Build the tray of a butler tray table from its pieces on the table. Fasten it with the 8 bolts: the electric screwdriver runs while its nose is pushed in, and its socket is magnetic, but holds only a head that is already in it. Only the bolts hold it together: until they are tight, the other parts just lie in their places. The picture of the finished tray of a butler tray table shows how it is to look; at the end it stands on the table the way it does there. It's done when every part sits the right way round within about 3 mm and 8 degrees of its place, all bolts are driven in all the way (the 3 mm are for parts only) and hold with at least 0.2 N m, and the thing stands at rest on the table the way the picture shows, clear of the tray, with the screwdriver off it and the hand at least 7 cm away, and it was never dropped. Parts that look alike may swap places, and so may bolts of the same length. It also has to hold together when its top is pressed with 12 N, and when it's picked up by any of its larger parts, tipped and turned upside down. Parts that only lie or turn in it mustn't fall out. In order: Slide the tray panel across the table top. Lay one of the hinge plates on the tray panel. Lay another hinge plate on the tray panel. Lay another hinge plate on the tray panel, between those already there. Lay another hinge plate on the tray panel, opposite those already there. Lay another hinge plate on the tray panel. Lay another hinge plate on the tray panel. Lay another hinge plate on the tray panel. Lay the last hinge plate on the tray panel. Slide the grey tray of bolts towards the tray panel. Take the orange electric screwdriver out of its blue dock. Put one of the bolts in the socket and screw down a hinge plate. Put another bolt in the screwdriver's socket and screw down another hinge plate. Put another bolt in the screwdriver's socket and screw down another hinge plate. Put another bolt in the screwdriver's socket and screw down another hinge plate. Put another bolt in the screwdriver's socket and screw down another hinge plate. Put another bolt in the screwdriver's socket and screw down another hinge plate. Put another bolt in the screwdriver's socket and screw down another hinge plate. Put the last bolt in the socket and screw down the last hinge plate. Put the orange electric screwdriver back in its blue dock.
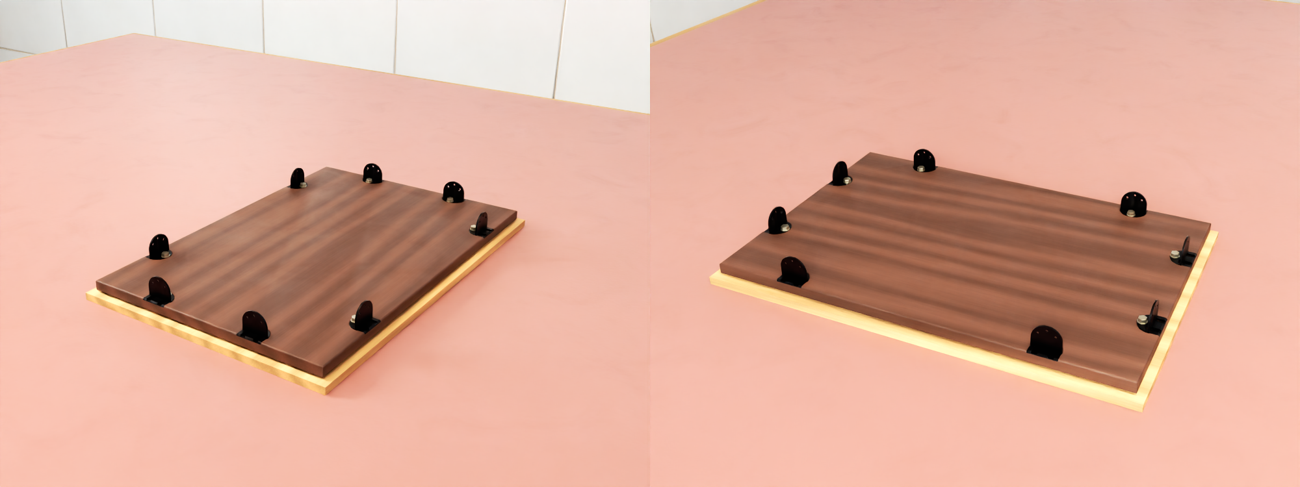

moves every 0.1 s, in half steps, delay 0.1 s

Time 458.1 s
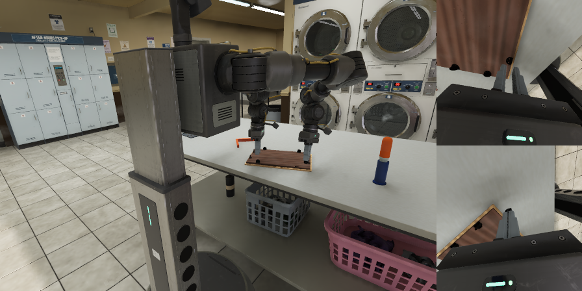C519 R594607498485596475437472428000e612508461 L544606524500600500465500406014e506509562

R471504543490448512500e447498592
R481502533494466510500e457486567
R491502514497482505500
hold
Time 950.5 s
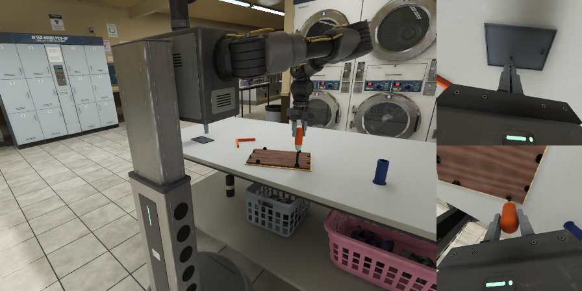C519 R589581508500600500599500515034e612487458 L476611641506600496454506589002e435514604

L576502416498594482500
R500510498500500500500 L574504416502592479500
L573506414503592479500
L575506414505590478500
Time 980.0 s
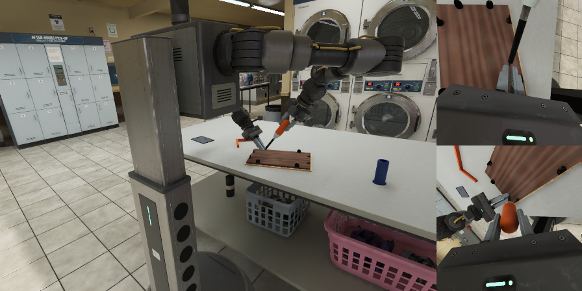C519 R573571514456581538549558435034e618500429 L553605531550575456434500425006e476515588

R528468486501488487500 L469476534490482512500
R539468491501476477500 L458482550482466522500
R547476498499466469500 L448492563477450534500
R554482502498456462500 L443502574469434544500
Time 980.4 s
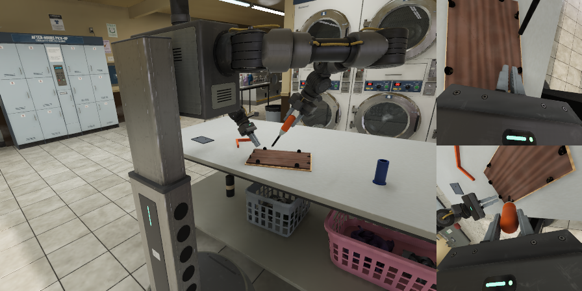C519 R579565512461586534563551441034e618495428 L546601538548577458449486415006e470511593

R558492504497448458500 L442510580466424549500
R558498504495442458500 L438514581466418551500e446494524
R556502504491442461500e488456566 L440510581468418550500
R558504504487440462500 L440508583470414548500
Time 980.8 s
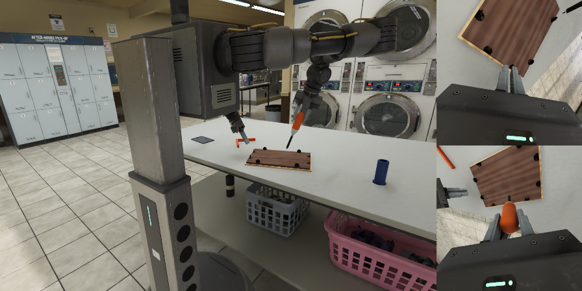C519 R590565512477595519591528469034e617486438 L534603555542583464508457410006e458510599

R557508506486442466500 L440510583471414545500
R548520506486448472500e479474564 L439514583473412545500
R540526505487458478500e478474558 L443510584475410544500
R529532502490470484500 L445510584477408542500
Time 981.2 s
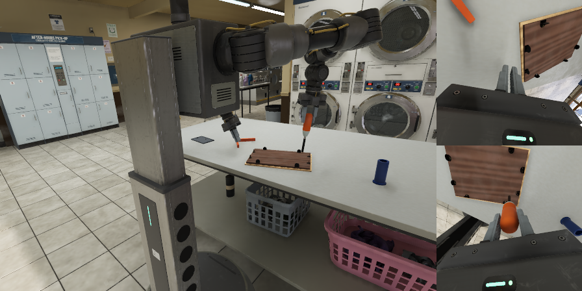C519 R601568514494600504600506504034e614479452 L522605571534589469569454444006e447509602

R519528502496482491500 L447506583480406539500
R508524500 L445508584482404539500
R502514500500498498500 L444508582483406536500e474498504
R498508500 L440508583485404534500
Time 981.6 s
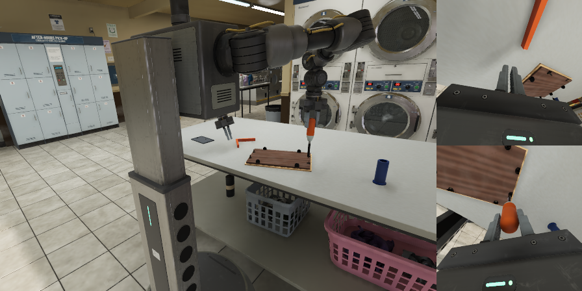C519 R605573514499600501599500515034e612479458 L511607589527593477596474507006e440510604

L440506583487404532500
L441508585488402531500
L443510586490402529500
L441512587494400528500
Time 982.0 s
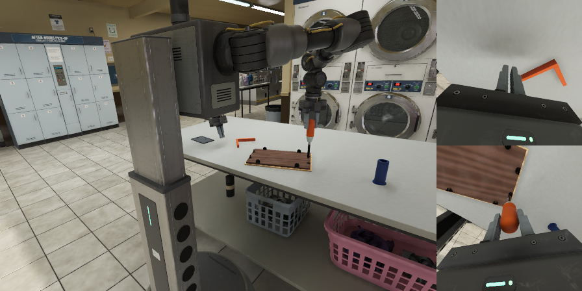C519 R604574514500600501599500515034e611479459 L499608606519597483573497568006e434511604

L441512585495400526500e494504499
L441510585497400523500
L441508587501398522500
L442510582502400520500
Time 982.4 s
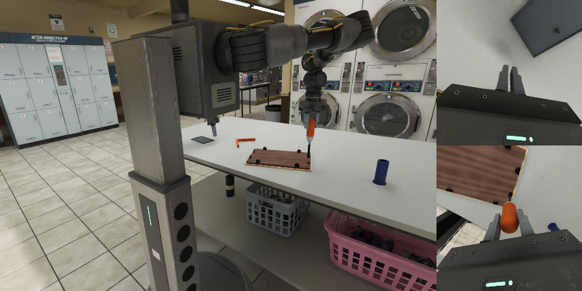C519 R604574514500600501599500515034e612479459 L488610623511599491511508599006e432512604

L446510580504402518500
L450510570505412515500
L460508558507428513500
L470504541506448509500
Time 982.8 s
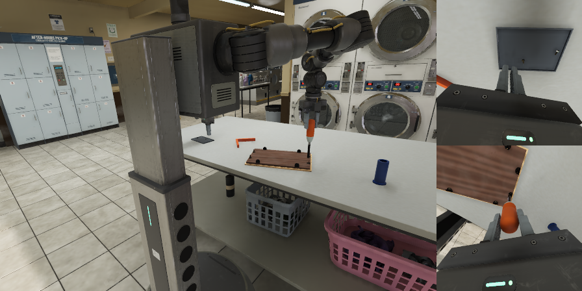C519 R604574514500600501599500515034e611479459 L477612639503600498447503585006e435515603

L481502525503468503500
L490500512502484502500
L497500505
hold
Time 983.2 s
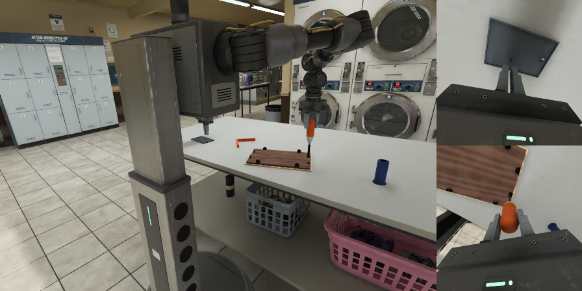C519 R604574514500600501599500515034e611479459 L474613643500600500431500572006e437517602

hold
hold
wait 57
L498500498500498500503
L496504499500494500500
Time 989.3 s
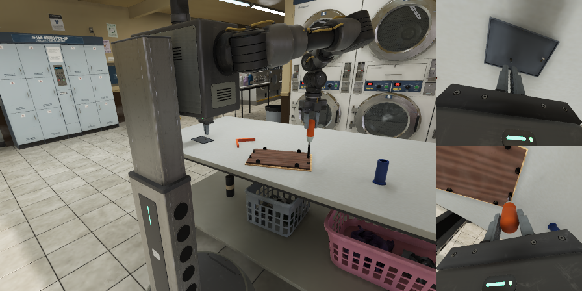C519 R604574514500600501599500515034e611479459 L474613644500600500431500572006e437517602

L493510497500490500500
L492518493500486500500
L490524492500482500500
L490530492498482500500
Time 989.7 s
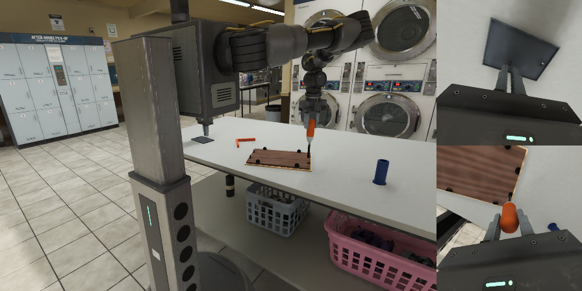C519 R604574514500600501599500515034e611479459 L473616643500600500426500567009e437518602

L493528495500486500500
L500524498500492500500
L502516500
L502508502
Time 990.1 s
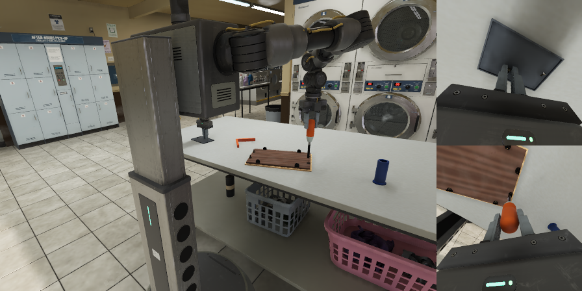C519 R604574514500600501599500515034e611479459 L472621642500600500420500560009e437522601

hold
hold
hold
L500502500500500500491
hold
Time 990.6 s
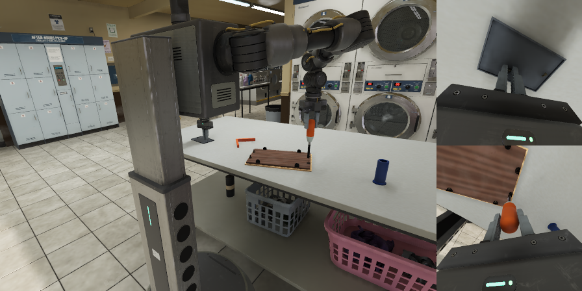C519 R604574514500600501599500515034e611479459 L472622642500600500420500560009e439523600

hold
hold
hold
hold
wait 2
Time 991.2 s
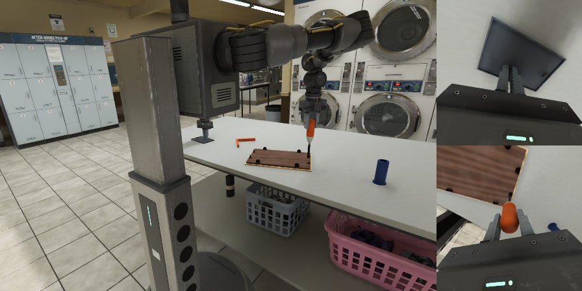C519 R604574514500600501599500515034e611479459 L472622642500600500420500560006e439523600

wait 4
L498502500
L498502498
L493502497
L491502496
L487502497
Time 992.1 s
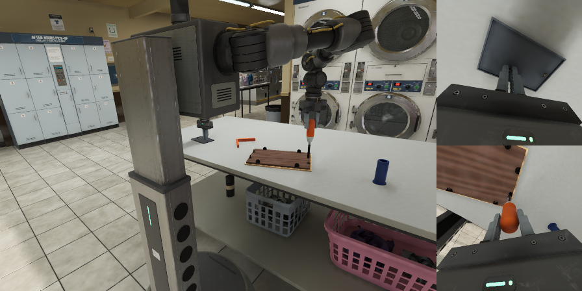C519 R604574514500600501599500515034e611479459 L472622642500600500420500560006e438523600

L489500496
L493500497500500500514
L498500498500500500503
hold
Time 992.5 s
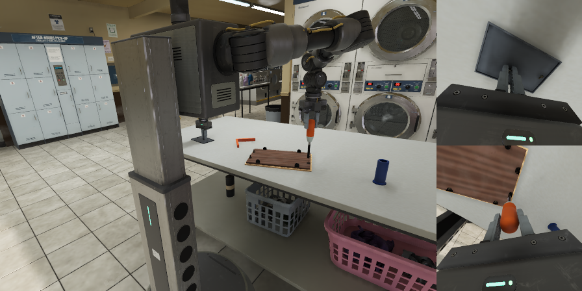C519 R604574514500600501599500515034e611479459 L470622642500600500420500560006e436523601

L500494498
L500488498
L500482502
L501480506
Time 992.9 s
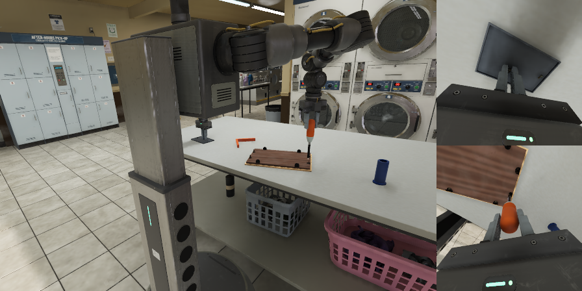C519 R604574514500600501599500515034e611479459 L470621641500600500420500560008e435522601

L506480509
L506482511
L506490509
L504496507
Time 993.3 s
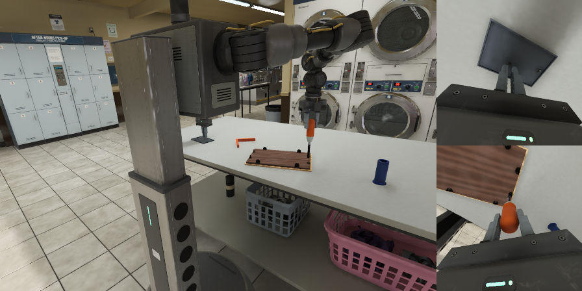C519 R604574514500600501599500515034e611479459 L471617643500600500420500560008e435520602

hold
L500500502
hold
hold
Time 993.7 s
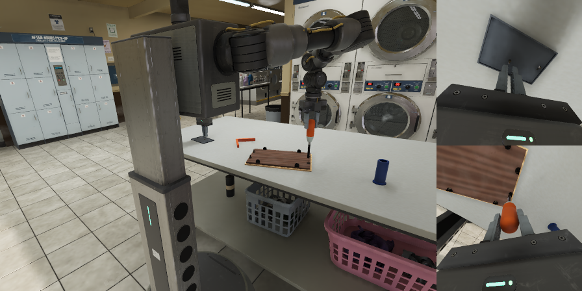C519 R604574514500600501599500515034e611479459 L471617644500600500420500560008e437520601

hold
hold
hold
hold
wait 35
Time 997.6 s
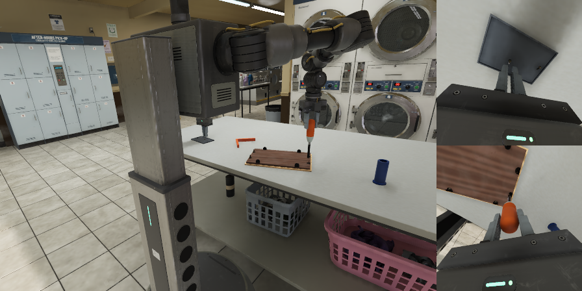C519 R604574514500600501599500515034e611479459 L471617644500600500420500560008e438520601

hold
hold
hold
hold
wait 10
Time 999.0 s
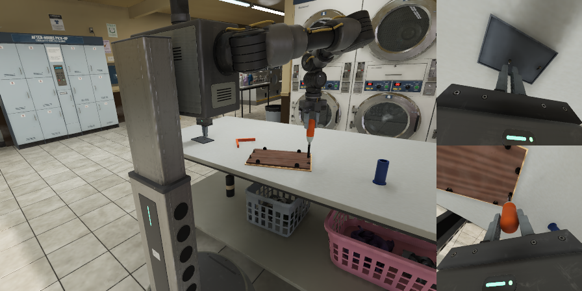C519 R604574514500600501599500515034e611479459 L471617644500600500420500560008e438520601

hold
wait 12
L500498500500500500503
R496502501 L500500500500500498503
R494508501 L500504500500498498503
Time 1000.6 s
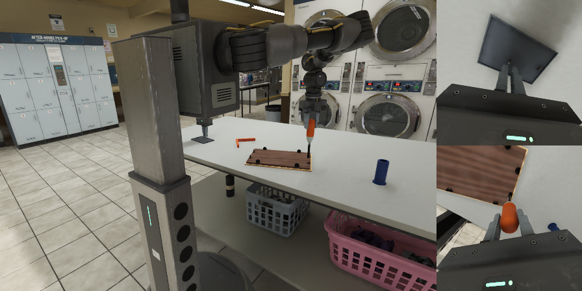C519 R604574514500600501599500515034e611479459 L471617644500600500420500560008e438520601

R495512503 L500508500500498500497
R497514503 L502512498500498500500
R500514500 L502514498
R503512497 L500514498
